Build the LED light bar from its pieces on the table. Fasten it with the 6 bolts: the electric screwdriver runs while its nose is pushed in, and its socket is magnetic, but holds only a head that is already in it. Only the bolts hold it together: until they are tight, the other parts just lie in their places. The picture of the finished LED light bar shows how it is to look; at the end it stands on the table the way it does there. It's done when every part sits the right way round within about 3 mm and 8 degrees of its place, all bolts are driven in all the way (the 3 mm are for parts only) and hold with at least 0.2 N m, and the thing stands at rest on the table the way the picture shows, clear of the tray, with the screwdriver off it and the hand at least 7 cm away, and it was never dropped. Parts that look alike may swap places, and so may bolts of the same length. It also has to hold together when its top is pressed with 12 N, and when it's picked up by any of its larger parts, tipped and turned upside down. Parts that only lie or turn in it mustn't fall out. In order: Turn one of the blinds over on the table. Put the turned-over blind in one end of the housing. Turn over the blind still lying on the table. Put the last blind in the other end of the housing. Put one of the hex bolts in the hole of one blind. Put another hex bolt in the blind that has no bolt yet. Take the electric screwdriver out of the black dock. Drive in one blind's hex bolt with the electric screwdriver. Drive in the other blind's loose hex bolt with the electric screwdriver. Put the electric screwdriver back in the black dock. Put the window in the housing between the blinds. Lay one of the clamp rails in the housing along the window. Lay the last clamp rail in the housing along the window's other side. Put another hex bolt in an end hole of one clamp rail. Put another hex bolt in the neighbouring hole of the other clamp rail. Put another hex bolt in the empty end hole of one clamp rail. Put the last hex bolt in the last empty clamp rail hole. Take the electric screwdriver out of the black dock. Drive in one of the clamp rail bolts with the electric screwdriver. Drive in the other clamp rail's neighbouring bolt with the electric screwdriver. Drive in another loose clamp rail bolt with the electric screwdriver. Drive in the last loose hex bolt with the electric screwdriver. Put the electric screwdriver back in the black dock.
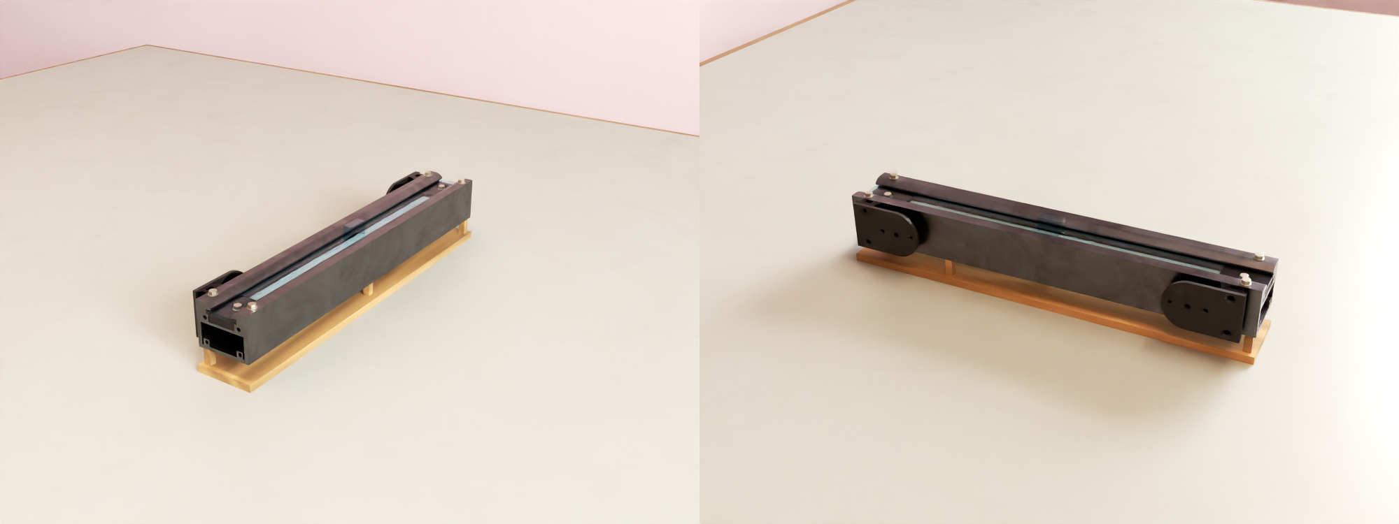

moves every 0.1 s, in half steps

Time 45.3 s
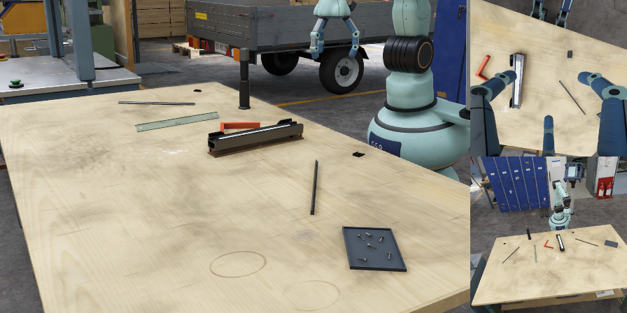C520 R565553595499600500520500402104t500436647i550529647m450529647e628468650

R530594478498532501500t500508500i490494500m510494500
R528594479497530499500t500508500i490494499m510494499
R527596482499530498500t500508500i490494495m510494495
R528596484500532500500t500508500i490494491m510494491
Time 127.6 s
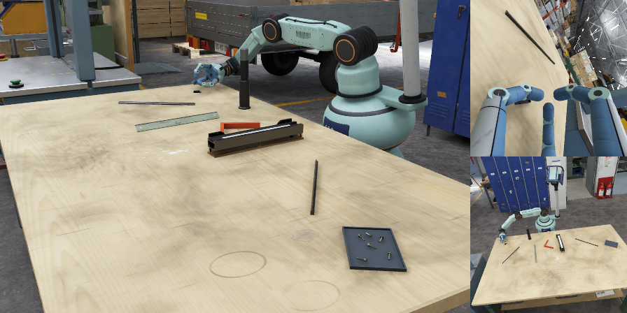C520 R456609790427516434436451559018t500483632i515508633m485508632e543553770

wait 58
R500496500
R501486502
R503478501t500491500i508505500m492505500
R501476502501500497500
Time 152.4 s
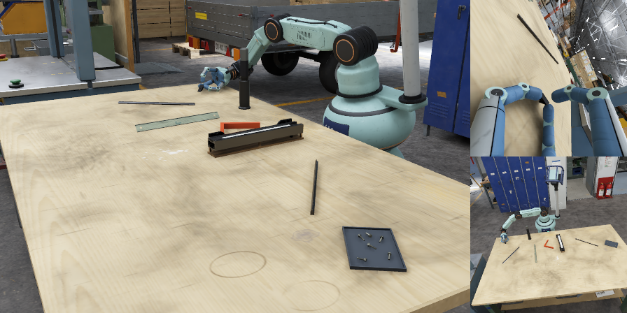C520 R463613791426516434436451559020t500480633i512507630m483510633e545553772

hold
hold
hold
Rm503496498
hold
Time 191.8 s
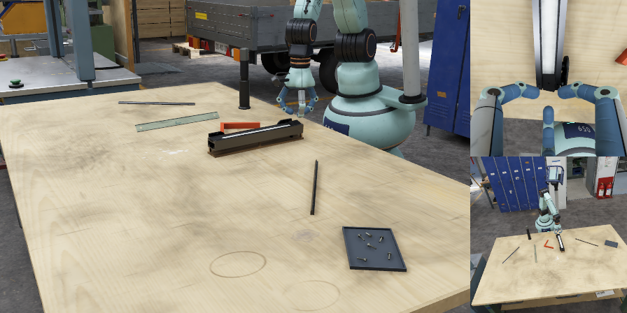C520 R548603624500600499497501600033t500476633i521512632m479512632e577476674

R502482499t500484511i518511513m482511513
R511476495t500469513i530518512m470517512
R524476490499500498500t500466510i529517507m471517507
R539482483t500461504i529517503m471517503
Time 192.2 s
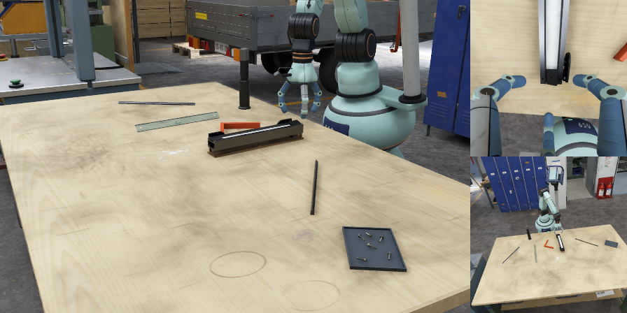C520 R551599623500600499497501600097t500445646i550529647m450529647e580474677

R549492477498502496500t500476501i521512500m479512500
R546504476t500485499
R538514477
R528516484498500496500t500497499
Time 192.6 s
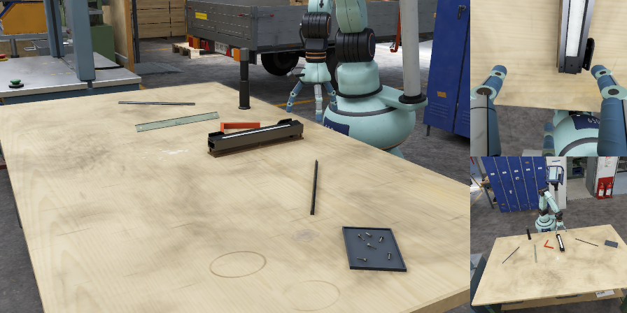C520 R560599618501600498498502600142t500419647i571541647m430541647e581474675

R518516490
R508510494
hold
hold
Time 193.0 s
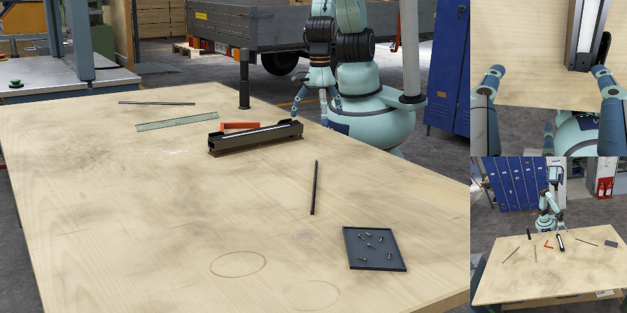C520 R563601617503600497498503600142t500417646i571541647m429541647e581475673

hold
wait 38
R500502500
R500506500500502500500
R499510503
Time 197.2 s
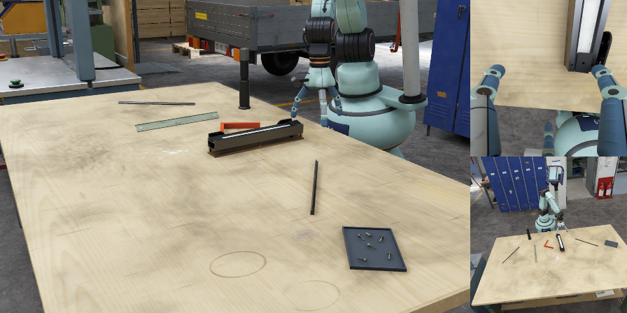C520 R563602617503600497499503600142t500417646i571541647m429541647e581475673

R498510501
R500508500
R502504499
R501502497
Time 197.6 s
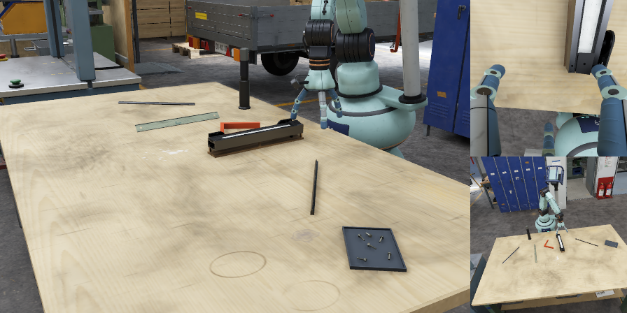C520 R563604617503600497499503600142t500417646i571541647m429541647e580476672

R503502497
R503502497
R501502497
R501500497
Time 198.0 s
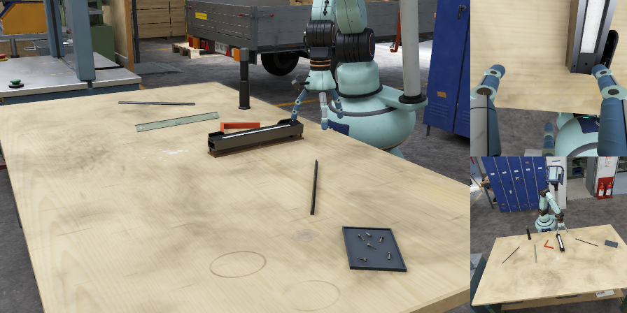C520 R563604616503600497499503600142t500417646i571541646m429541647e580476671

R501500497
hold
R499500498
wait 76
R500496500
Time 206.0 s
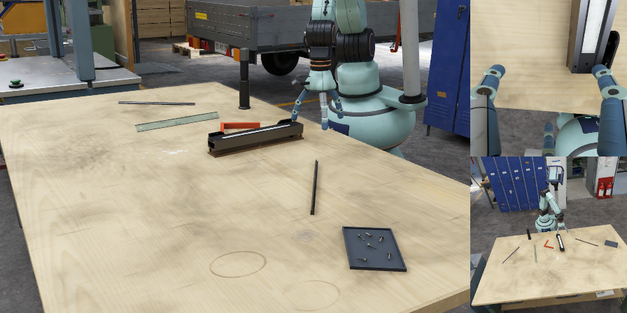C520 R563604616503600497499503600142t500417646i571541646m429541647e580476671

R503488501
R503478501
R501466502
R500460500
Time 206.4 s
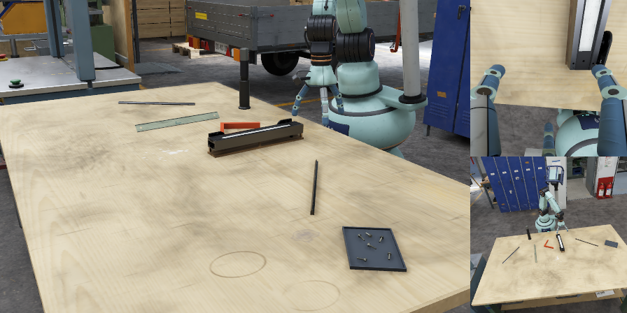C520 R563599616503600497499503600142t500417646i571541646m429541647e582474674

R500462500
R502468499
R502482499
hold
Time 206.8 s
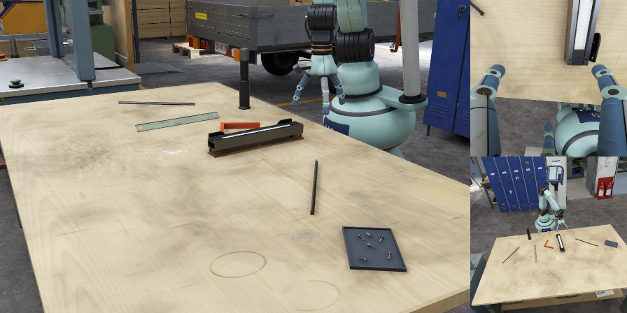C520 R564593616503600497498503600142t500417646i571541646m429541647e584473678

R499500498
hold
hold
hold
B500502500
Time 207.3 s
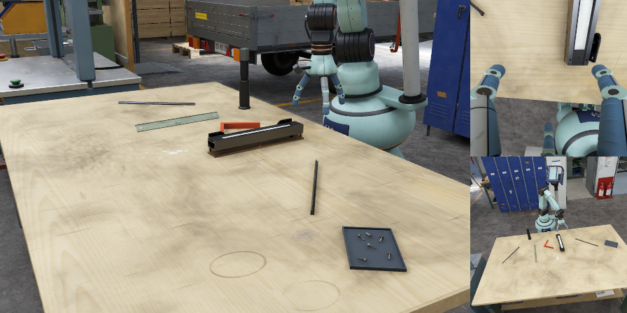C520 R564593616503600497499503600142t500417646i571541646m429541647e584473678

B500505500
B500508500
B500511500
B500513500
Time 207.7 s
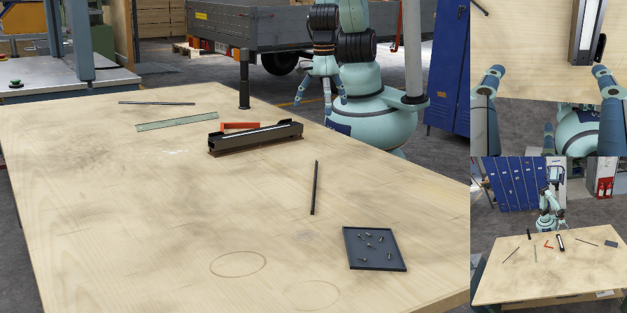C520 R565593613503600497499503600142t500417646i571541646m429541647e585473676

B500515500
B500517500
B500519500
B500521500
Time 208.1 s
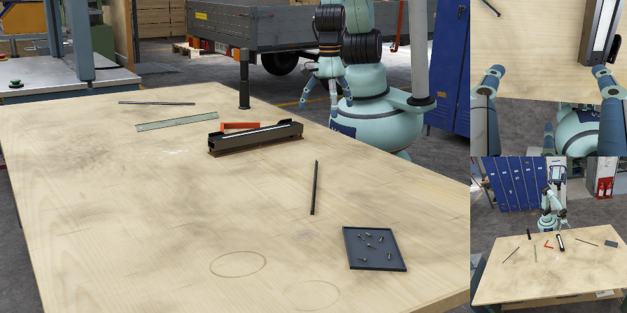C520 R568593606503600497499503600142t500417646i571541646m429541647e588473669

B500523500
B500525500
B500528500
B500530500
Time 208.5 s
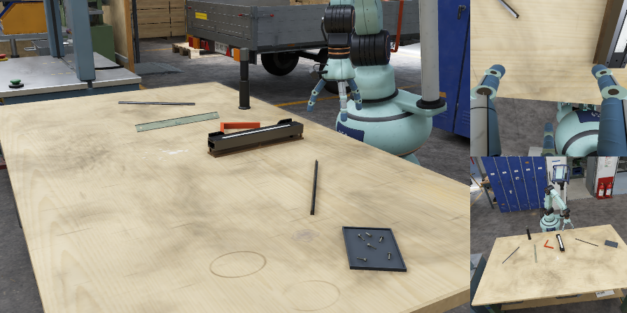C520 R573593598503600497499503600142t500417646i571541646m429541647e594473659

B500531500
B500532501
B500533501
B500535500
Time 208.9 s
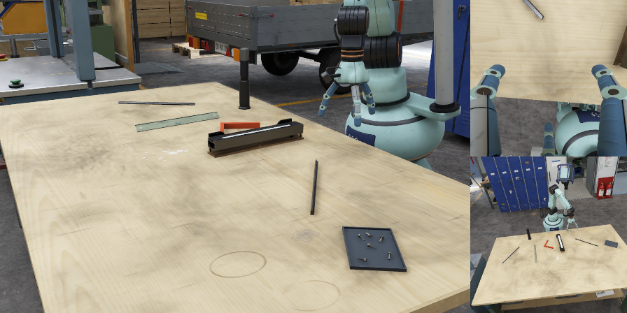C520 R580593584503600497498503600142t500417646i571541646m429541647e600473647

B500536500
B500538500
B500539500
B500539500
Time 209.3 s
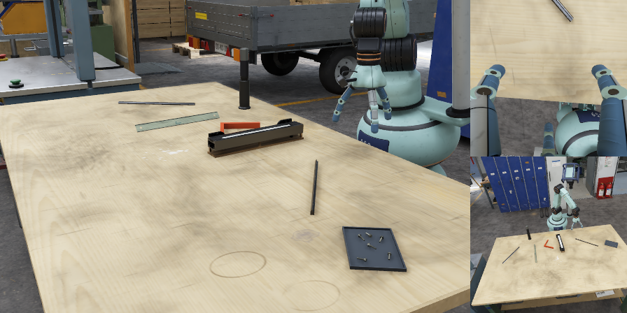C520 R588593569503600497498503600142t500417646i571541646m429541647e607473632

B500539500
B500539500
B500540500
B500541500
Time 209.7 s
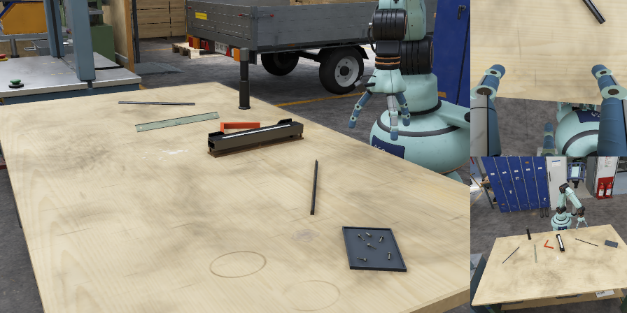C520 R595593554503600497498503600142t500417646i571541646m429541647e615473617

B500540500
B500540500
B500539501
B500539501
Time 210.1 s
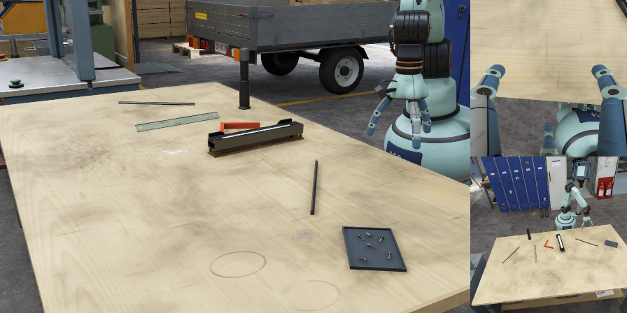C520 R604593539503600497498503600142t500417646i571541646m429541647e623473601

B500538500
B500537500
B500536500
B500535500
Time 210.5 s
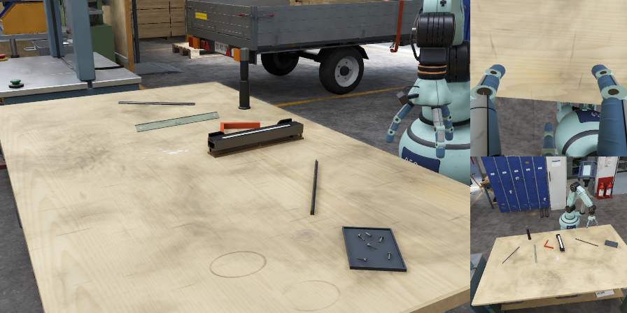C520 R611593524503600497498503600142t500417646i571541646m429541647e631473587

B500534500
B500532500
B500530500
B500528500
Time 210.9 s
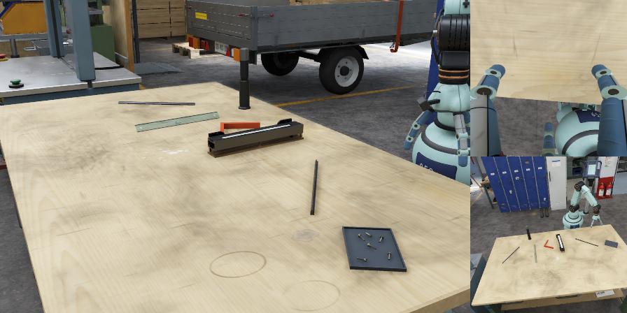C520 R618593511503600497498503600142t500417646i571541646m429541647e638473574

B500527500
B500526500
B500524500
B500521500
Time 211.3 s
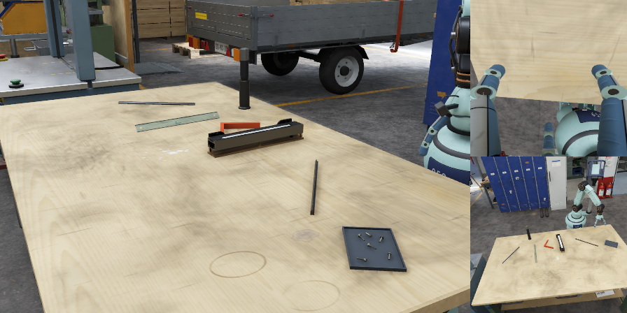C520 R623593501503600497498503600142t500417646i571541646m429541647e643473564

B500519500
B500517500
B500515500
B500512500
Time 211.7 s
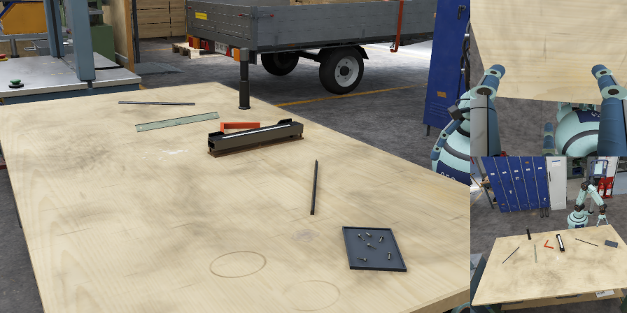C520 R626593495503600497498503600142t500417646i571541646m429541647e646473557

B500509500
B500507500
B500505500
hold
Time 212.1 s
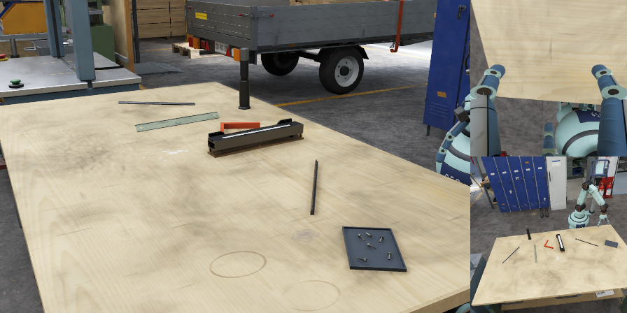C520 R628593492503600497498503600142t500417646i571541646m429541647e648473554

hold
hold
hold
hold
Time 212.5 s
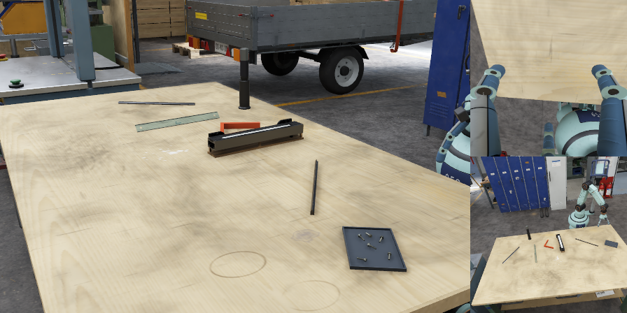C520 R628593492503600497498503600142t500417646i571541646m429541647e648473554

hold
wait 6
R497500497t500512500i490495500m509495500
R486500493t500513500i489494500m510494500
R477500486500502500500t500511500i490494500m509495500
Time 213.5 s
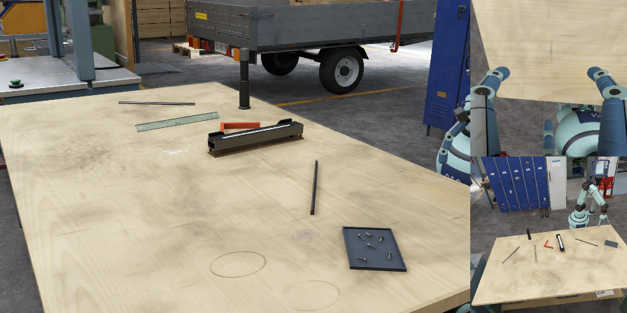C520 R627593491503600497498503600130t500427647i563537647m437537647e647473554

R464502478t500507500i491495500m509495500
R453504472501502502500t500506500i490494500m509495500
R441506464501502502500t500505500i491494500m509495500
R431508460501502502500t500506500i491494500m509495500
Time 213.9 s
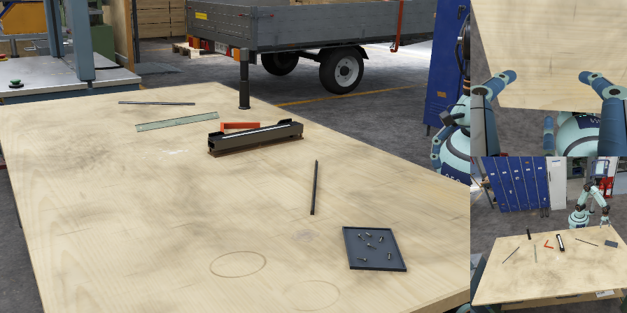C520 R617593485503600498500502600108t500436647i552530647m447531647e643476547

R425510458501502502500t500507500i490494500m509495500
R420510456t500508500i490495500m509494500
R420510452499502503500t500508500i490495498m509494500
R420512450499504503500t500508500i490494493m510494496
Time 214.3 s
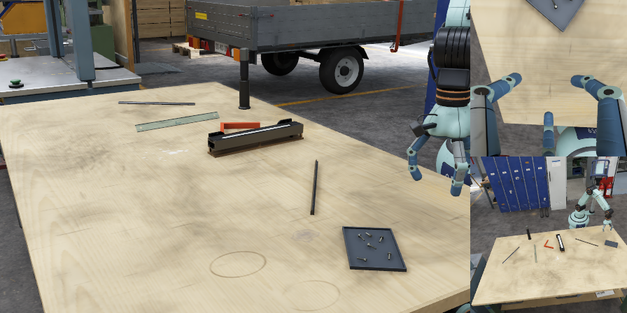C520 R602595476502600498501502600088t500443647i542524647m456525647e635484537

R418516452t500508500i490494490m510494492
R425518456501502502500t500508500i489494488m510494488
R434520463502502504500t500511494i490494492m510495489
R443522468t500512490i491495495m509495493
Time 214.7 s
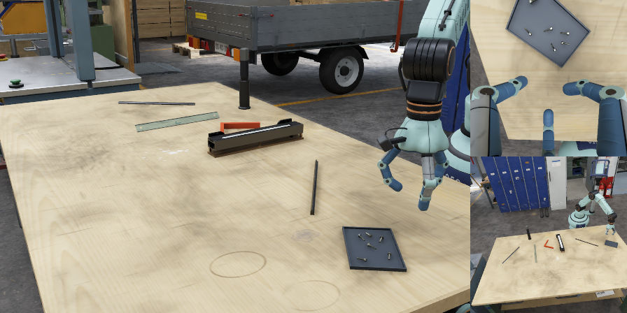C520 R583599465501600499503501600056t500456646i527516634m471516636e626495528

R454520474499502503500t500512488i492495499m509495497
R463516481499504503500t500512491i489494499m510494499
R475514487t500509495i491495500m511494500
R486510493t500507498i495497500m504497500
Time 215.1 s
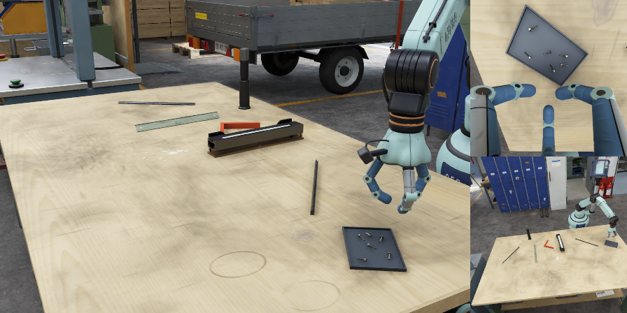C520 R575603461500600500505500600029t500471633i516509633m482510633e621502523

R495504498t500505500i497498500m505497500
R498502501t500504500
Rt500505500
R500500500t500507500
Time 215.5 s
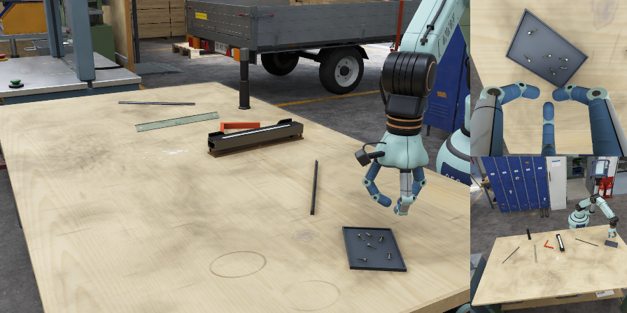C520 R574604460500600499505501600020t500476633i513508633m486508633e621502523

hold
Rt500505500
Rt500502498i497498498m503498498
Rt500504497i494496496m506497496
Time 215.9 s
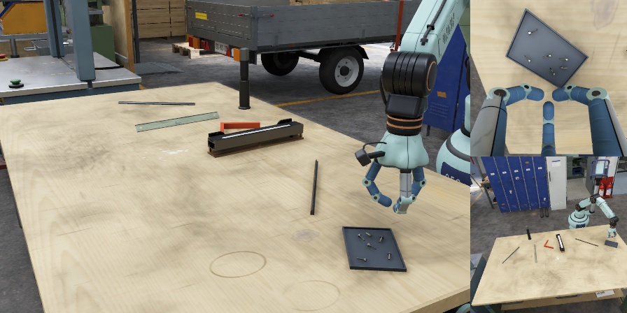C520 R574603460500600499505501600014t500484633i513507632m488507633e621502523

Rt500501500i501500500m499501500
hold
hold
hold
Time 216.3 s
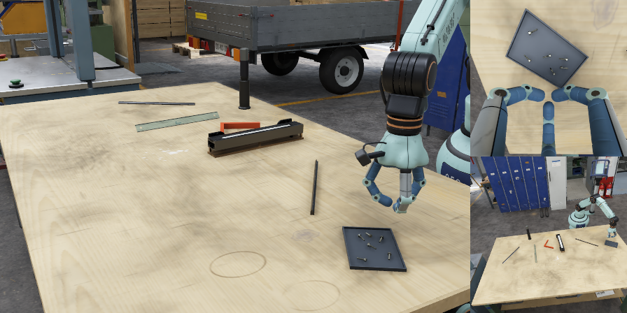C520 R574603460500600499505501600014t500485632i513507632m487507632e621502523

hold
hold
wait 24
R498502494500494500500
R497506488500486500500
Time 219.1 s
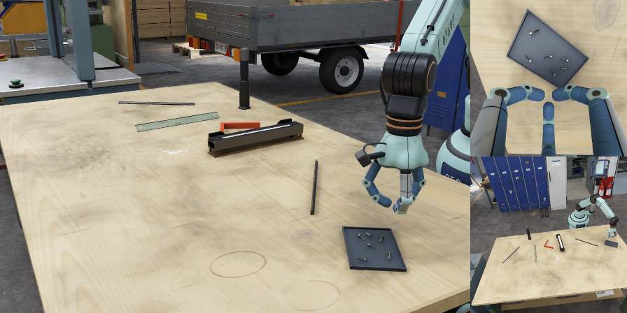C520 R574604460500600499502501600015t500485632i513507632m487508632e621503523

R494510481500472500500
R490514476500458500500
R486522473500450500500
R488528472500446500500
